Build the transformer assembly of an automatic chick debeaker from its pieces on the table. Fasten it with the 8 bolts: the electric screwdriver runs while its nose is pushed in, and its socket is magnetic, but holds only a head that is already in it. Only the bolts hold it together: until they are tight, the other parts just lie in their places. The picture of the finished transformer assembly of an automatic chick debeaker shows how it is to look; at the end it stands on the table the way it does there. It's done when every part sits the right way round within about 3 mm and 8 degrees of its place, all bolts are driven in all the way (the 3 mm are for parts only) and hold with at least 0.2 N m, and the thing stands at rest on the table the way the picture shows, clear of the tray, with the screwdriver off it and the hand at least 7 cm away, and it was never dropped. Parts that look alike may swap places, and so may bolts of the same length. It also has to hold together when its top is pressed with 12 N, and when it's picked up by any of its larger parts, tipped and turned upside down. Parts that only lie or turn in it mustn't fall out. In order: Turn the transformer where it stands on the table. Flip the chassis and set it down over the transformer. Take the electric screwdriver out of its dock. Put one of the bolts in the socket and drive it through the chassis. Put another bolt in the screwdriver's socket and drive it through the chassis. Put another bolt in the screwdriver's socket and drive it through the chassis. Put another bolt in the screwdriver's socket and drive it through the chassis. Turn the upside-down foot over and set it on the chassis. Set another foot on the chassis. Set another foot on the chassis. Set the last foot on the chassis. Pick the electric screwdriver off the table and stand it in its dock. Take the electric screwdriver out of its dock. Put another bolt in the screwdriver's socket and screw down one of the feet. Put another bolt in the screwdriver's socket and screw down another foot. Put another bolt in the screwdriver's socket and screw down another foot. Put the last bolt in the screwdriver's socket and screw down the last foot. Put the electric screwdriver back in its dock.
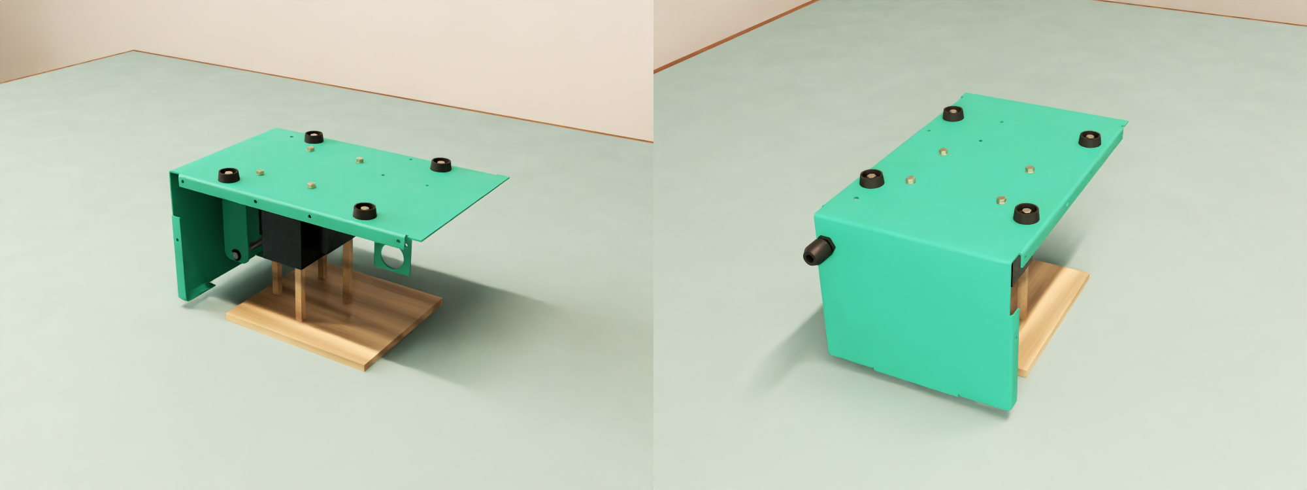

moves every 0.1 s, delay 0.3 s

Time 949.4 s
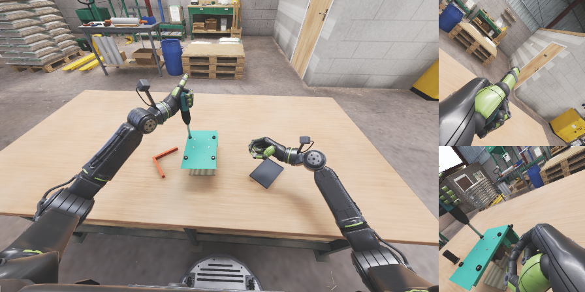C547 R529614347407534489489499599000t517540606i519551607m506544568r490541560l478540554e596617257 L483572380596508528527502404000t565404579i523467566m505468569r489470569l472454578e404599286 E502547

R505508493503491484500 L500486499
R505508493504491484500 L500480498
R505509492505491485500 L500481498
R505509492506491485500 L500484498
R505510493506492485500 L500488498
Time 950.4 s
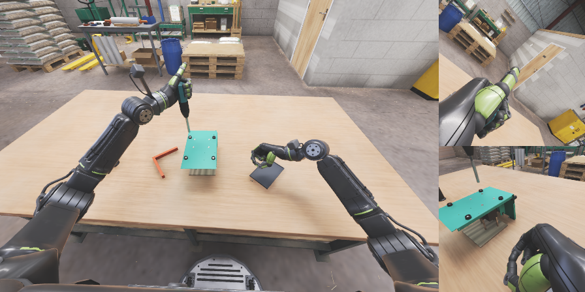C547 R535627340443578476459498591000t517540606i519551607m506544568r490541560l478540554e605608263 L483562380596507527527501404000t565404579i523467566m505468569r489470569l471455578e405596288 E502547

R504513492508491486500
R504514492509492487500
R504514492510492488500
R504514492510491488500
R504515492510491488500
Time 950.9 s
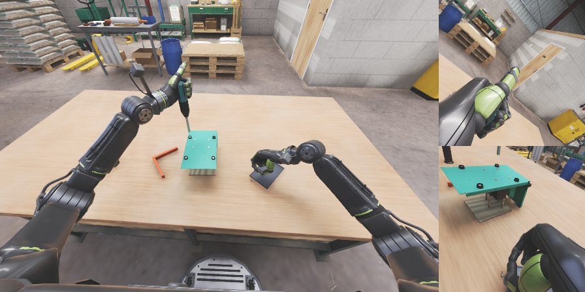C547 R539634337469593480444499583000t517540606i519551607m506544568r490541560l478540554e607605264 L483562380596507527527501404000t565404579i523467566m505468569r489470569l471455578e405596288 E502547

R504516493509493489500
R504517493507494491500
R502517494505495494500
R501515496504497497500
R500514498502499498500
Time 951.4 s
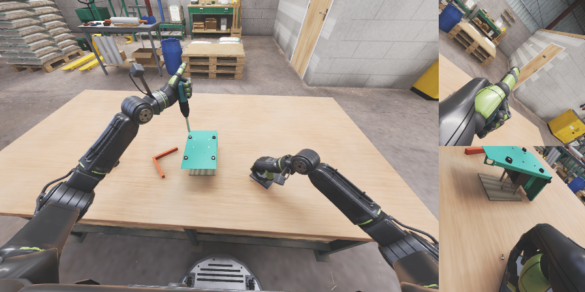C547 R542643334493600495432499573000t517540606i519551607m506544568r490541560l478540554e609605260 L483562380596507527527501404000t565404579i523467566m505468569r489470569l471455578e405596288 E502547

R500510499
R500506499
R500503499
R500502499
hold
